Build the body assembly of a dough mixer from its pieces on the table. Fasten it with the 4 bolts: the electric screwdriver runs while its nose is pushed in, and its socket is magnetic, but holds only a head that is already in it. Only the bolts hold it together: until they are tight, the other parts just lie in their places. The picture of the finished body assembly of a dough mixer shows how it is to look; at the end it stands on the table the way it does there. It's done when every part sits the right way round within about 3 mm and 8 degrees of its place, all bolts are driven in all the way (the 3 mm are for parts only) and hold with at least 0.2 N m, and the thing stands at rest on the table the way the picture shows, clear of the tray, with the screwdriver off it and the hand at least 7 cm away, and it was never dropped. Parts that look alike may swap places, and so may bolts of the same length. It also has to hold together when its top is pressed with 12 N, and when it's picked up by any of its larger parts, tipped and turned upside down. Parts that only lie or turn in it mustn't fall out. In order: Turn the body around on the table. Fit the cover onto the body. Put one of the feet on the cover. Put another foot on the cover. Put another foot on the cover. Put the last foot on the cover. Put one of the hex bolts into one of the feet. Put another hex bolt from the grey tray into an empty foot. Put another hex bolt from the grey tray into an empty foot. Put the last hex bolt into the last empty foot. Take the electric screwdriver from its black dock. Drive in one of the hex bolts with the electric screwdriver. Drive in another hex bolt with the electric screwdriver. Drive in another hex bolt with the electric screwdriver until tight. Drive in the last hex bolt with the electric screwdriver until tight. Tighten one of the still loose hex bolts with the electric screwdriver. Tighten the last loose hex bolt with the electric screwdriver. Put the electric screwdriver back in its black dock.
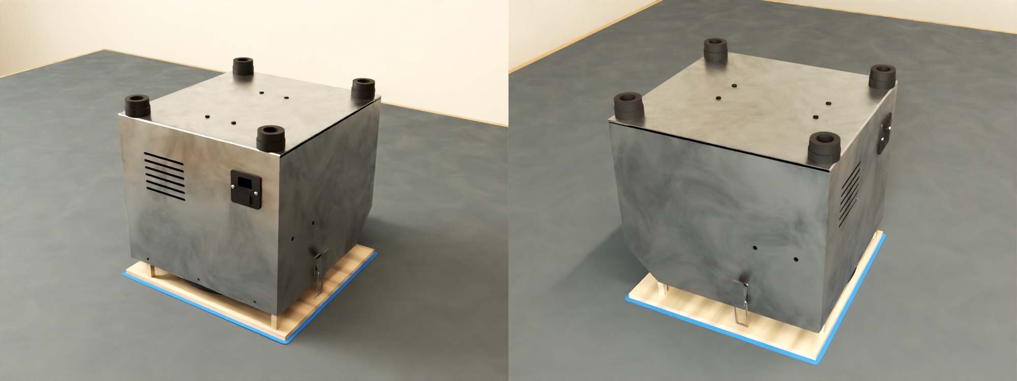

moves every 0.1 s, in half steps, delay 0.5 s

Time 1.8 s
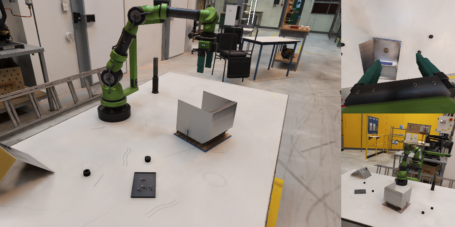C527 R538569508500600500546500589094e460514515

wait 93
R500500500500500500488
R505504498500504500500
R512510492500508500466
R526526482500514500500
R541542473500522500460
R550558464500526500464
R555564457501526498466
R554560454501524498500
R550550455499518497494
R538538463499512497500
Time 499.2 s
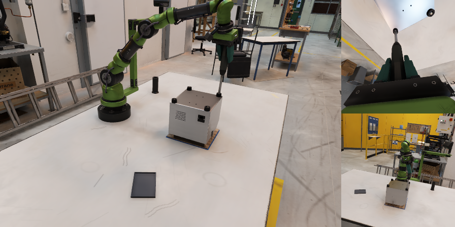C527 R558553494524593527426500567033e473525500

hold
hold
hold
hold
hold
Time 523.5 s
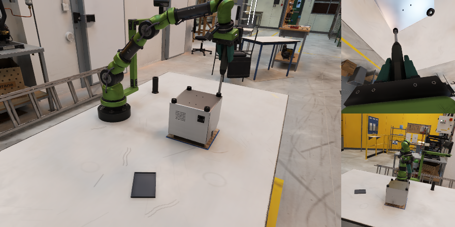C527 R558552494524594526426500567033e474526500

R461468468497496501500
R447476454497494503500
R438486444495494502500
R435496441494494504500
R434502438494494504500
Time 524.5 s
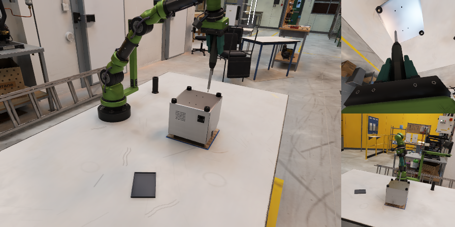C527 R542543479520595523422501563033e468522496

R447542443494492504500
R451548445494492504500
R458558447494494504500
R467564453494494504500
R478572462494494504500
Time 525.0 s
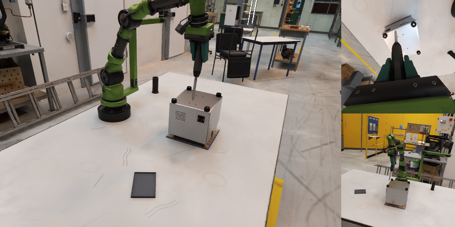C527 R525549462516597519419502558033e456516494

R486578469494492504500
R498584478494492504500e506508485
R509584488494494504500
R518578498494494504500
R523568507494494504500
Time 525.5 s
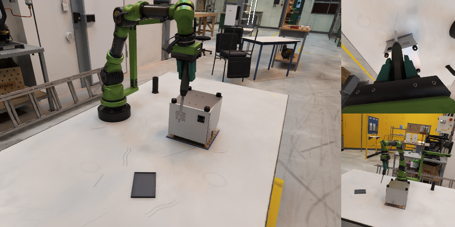C527 R514564449512598515415502553033e451515494

R523558513496494505500
R523546519497494503500
R522532521497496501500
R518520520497498501500
R511510515499498502500
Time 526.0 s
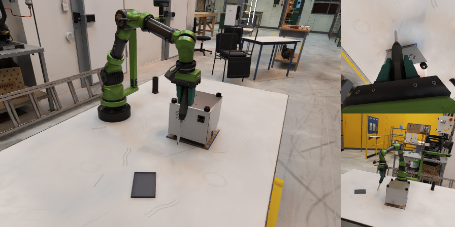C527 R516588445507599510411501546033e455518490

R505504508
R502500505
hold
hold
hold
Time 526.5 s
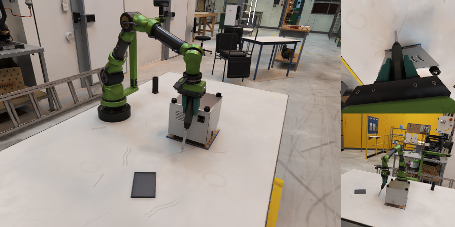C527 R521596450504600508410501543033e458519491

hold
hold
R503498503
R503498508
R505498510
R505498510
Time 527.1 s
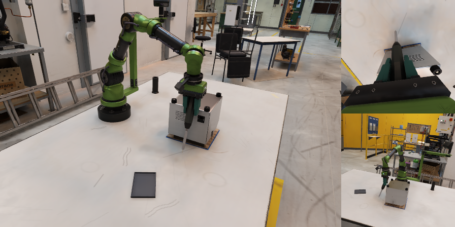C527 R521597451504600508410500543033e459519491

R503498508
R502498505
R503496503
R503496503
R501496503
R501496503
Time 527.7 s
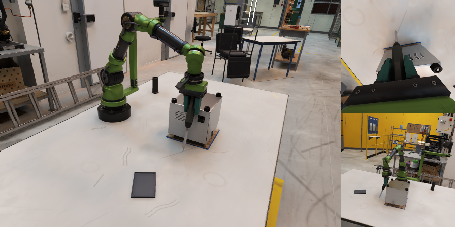C527 R522597452504600508410500543033e459519492

hold
R503496503
R503496503
R501494503
R501494503
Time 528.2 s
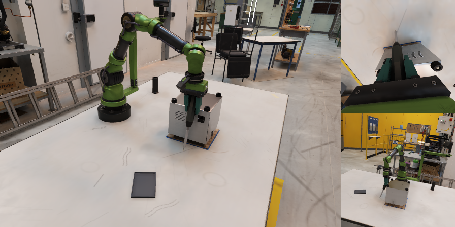C527 R523597453504600508410500543033e459519492

hold
R502496505
hold
R502496505
hold
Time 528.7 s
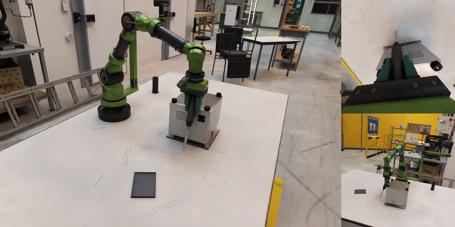C527 R523596454504600508410500543033e459519493

R502496505
hold
hold
hold
hold
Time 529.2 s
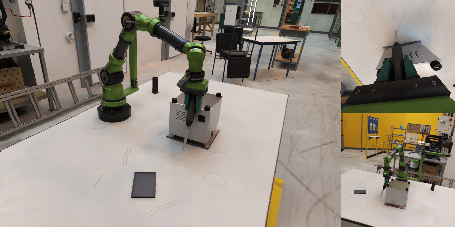C527 R523596454504600508410500543033e459519493

hold
hold
hold
hold
hold
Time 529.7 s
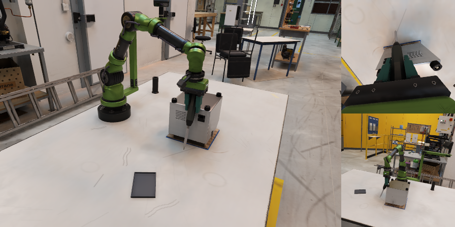C527 R523596454504600508410500543033e459519493

hold
hold
hold
hold
hold
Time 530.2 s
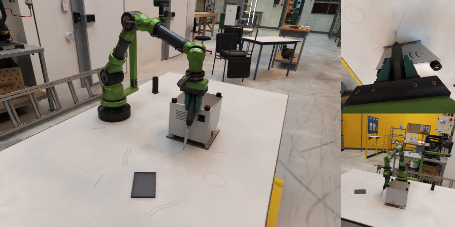C527 R523596454504600508410500543033e459519493

hold
R503498503
hold
hold
hold
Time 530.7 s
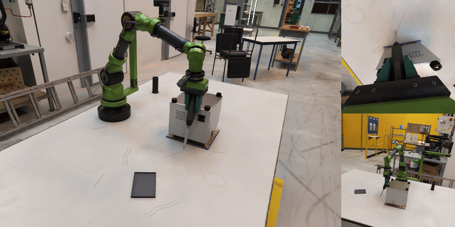C527 R523596454504600508410500543033e459519493

hold
hold
hold
hold
hold
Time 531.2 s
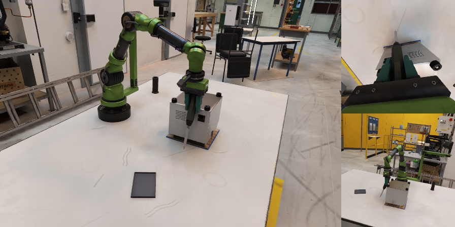C527 R523596454503600508410500543033e459519493

hold
hold
hold
hold
hold
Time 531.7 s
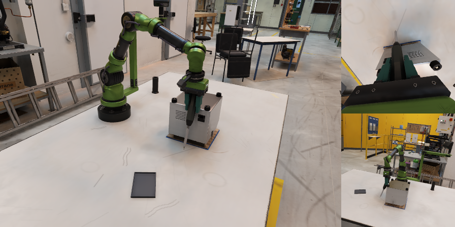C527 R523596454503600508410500543033e459519493

hold
hold
hold
hold
hold
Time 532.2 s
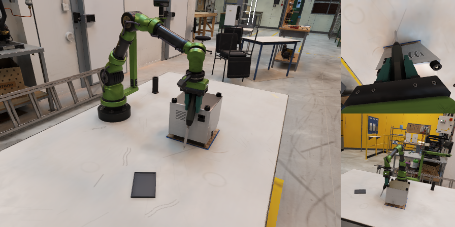C527 R523596454503600508410500543033e459519493

hold
hold
hold
hold
hold
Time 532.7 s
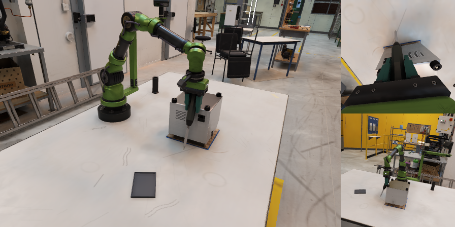C527 R523596454503600508410500543033e459519493

hold
hold
hold
hold
hold
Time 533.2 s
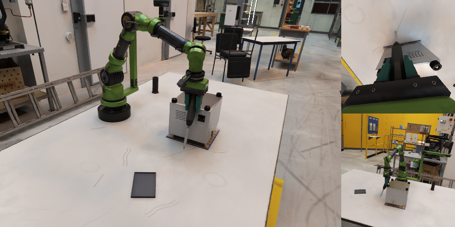C527 R523596454504600508410500543033e459519493

hold
hold
hold
hold
hold
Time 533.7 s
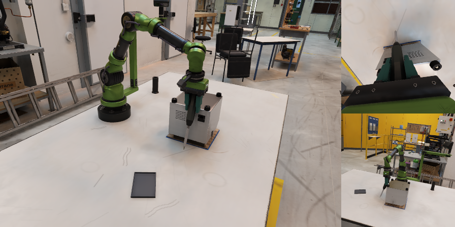C527 R523596454503600508410500543033e459519493

hold
R504498506
R504496506
hold
hold
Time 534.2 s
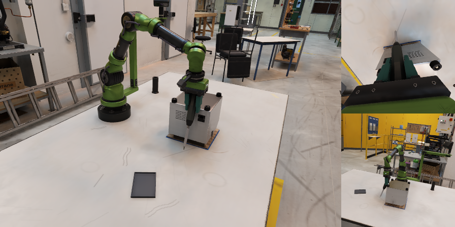C527 R523596454504600508410500543033e459519493

hold
hold
hold
hold
hold
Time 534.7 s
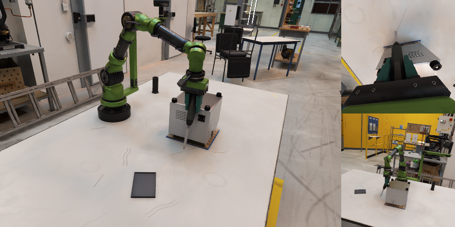C527 R523595454503600508410500543033e459519493

hold
hold
hold
hold
hold
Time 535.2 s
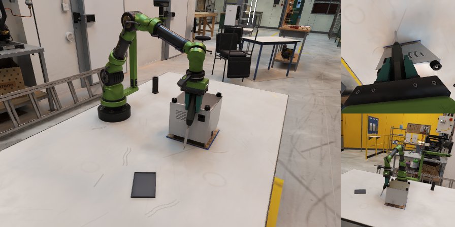C527 R523595454503600508410500543033e459519493

hold
hold
hold
hold
hold
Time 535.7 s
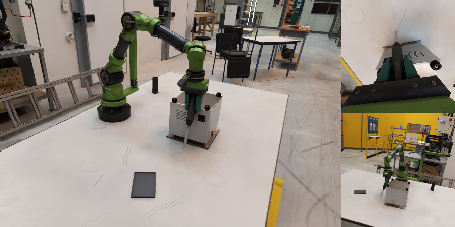C527 R523595454503600508410500543033e459519493

hold
hold
hold
hold
hold
